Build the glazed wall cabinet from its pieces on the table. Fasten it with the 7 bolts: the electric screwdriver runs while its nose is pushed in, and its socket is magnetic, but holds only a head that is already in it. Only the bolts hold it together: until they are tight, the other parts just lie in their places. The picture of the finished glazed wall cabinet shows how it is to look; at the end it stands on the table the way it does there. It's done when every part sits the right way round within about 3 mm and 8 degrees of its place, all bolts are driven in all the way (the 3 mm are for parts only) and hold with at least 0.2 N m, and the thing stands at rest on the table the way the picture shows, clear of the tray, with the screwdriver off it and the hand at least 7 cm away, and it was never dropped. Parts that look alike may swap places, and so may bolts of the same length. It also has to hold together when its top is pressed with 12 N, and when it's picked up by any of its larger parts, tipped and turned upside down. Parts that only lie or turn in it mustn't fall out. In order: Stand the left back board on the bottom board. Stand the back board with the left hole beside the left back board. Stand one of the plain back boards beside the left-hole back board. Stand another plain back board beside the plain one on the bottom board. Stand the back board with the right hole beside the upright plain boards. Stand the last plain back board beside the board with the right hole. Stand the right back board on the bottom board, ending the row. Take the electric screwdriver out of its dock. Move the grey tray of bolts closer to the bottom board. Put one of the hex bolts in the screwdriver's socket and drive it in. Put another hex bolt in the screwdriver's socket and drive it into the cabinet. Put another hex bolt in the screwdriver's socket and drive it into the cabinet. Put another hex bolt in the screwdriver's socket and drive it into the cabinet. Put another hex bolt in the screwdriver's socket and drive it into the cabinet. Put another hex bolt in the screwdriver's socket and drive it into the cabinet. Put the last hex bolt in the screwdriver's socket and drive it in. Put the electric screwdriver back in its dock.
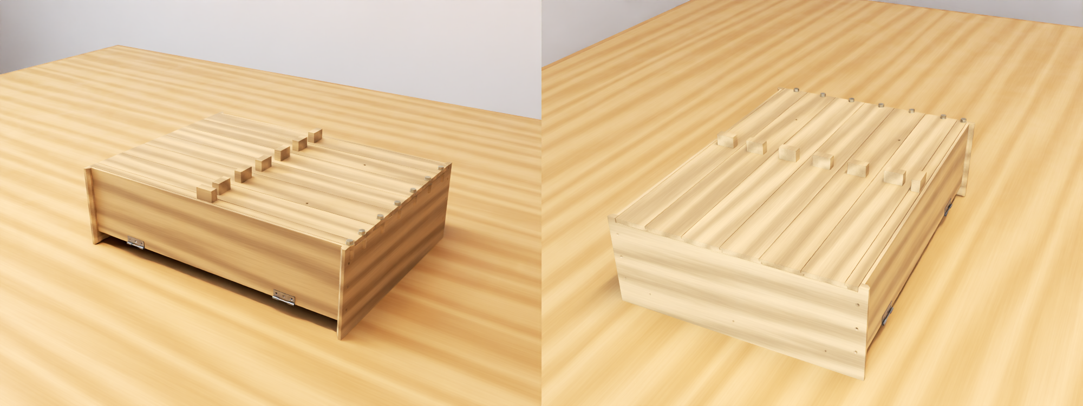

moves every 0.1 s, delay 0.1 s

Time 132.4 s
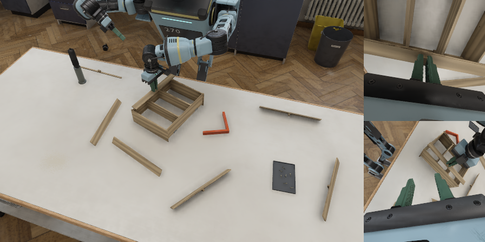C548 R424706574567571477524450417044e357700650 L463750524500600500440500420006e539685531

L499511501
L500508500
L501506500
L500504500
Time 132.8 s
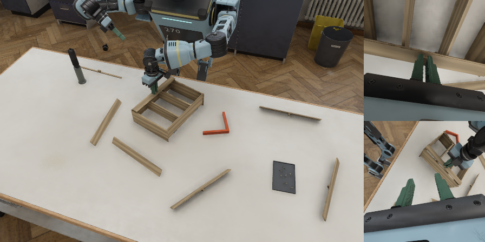C548 R424706574567571477524450417044e357700650 L463755524500600500440500420006e539688531

L500503500
hold
L500501500
L499501500
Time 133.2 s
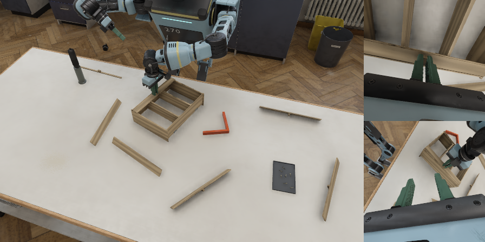C548 R424706574567571477524450417044e357700650 L463756524500600500440500420006e539689531

L498501500
L499500501
hold
L500500500
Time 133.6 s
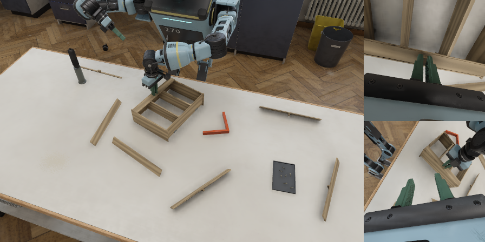C548 R424706574567571477524450417044e357700650 L462757524500600500440500420006e538689531

hold
hold
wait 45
L500500500500500500515
hold
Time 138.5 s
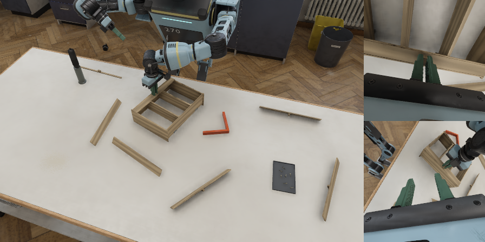C548 R424706574567571477524450417044e357700650 L462757524500600500440500420006e538689531

hold
hold
L500498500
L500491500
L502482500500499500500
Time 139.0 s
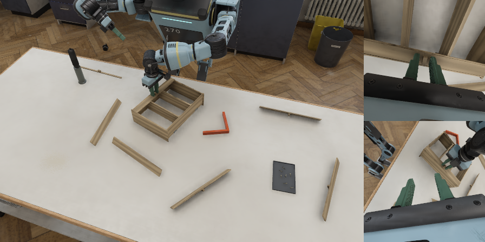C548 R424706574567571477524450417044e357700650 L462757524500600500440500420021e538689531

L506473499499497500504
L514470497498494501500e516479500
Re500500500 L527475491495489502500
L537482485493484503504e541483498
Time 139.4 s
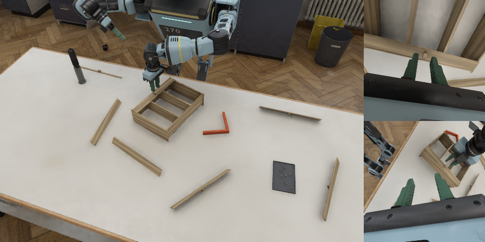C548 R424706574567571477524450417044e357699651 L465746524499600498444498417025e542683531

Re499505497 L543488484493482503500
L542482483492481504504
L542484482492481505500
L543487482493482505503
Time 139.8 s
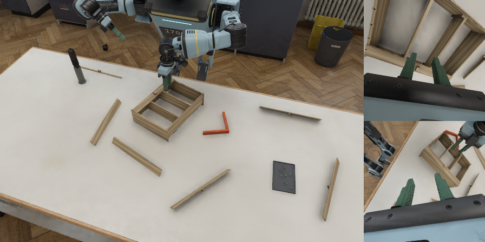C548 R424706574567571477524450417044e357700650 L482738517496599486468485406033e562676531

L543485483493482506500
L543485484494482506504e545494512
L543484485494482507500
L543484485493482508503
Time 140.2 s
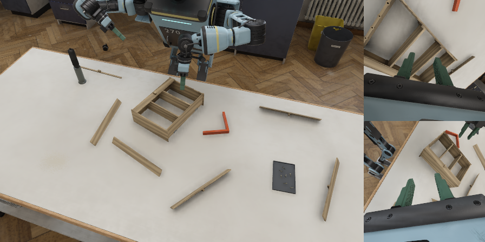C548 R424706574567571477524450417044e357700650 L502732509492596474497473404040e582674535

L544486484493483508500
L544486484494483508504e542505521
L543486484494483509500
L542485485494483510503
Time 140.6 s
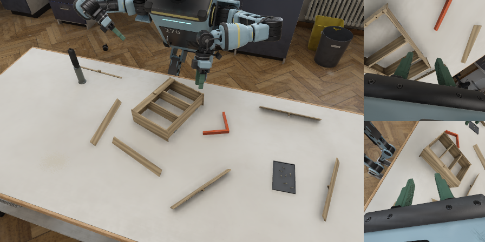C548 R424706574567571477524450417044e357700650 L521725502489592462526465410047e602675543

L542484485494483510500
L541484485494484511504e532511525
Re500501499 L541485484495484512500
L542485483495485512503e527514527
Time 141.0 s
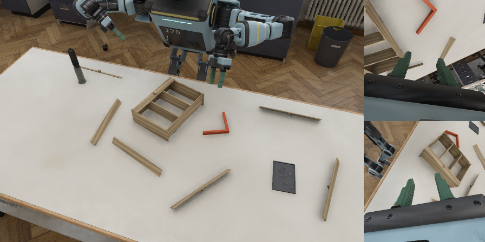C548 R424706574567571477524450417044e357699650 L539718496485585450553464423054e618681554

L543486484495485512500
L543483484494485513504
L543486484495485513500
L541485484495487513500
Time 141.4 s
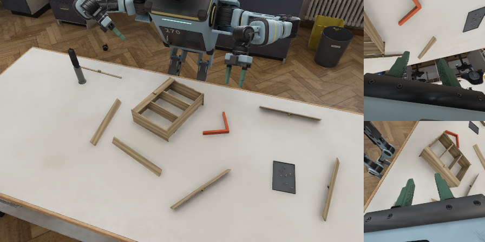C548 R424706574567571477524450417044e357699650 L558712489482578440575471441061e629688565

R500500500 L533487487496490511500
L524492491497492508500
L515495494498495505500
L509497496499497503505
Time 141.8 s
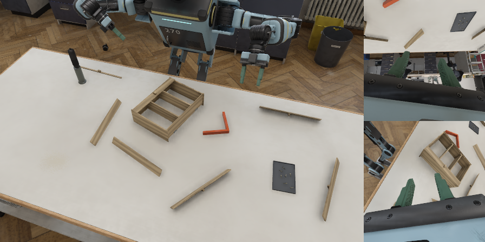C548 R424706574567571477524450417044e357699650 L573706483480571432588482456061e634693573

L504498498
L501499499500500500497
hold
hold
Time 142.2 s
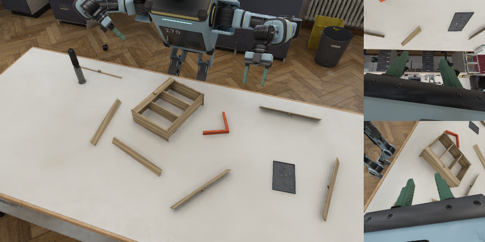C548 R424706574567571477524450417044e357699650 L575706482480570431589484458064e634693574

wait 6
B500501499
B497504491
B494510478
B490516463
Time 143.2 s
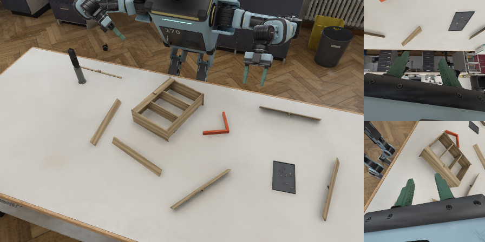C548 R424706575567571476523450416044e358699652 L574706481479570432589484457064e634693573

B486522450
B483527440
B482531433
L501501500 B482533429
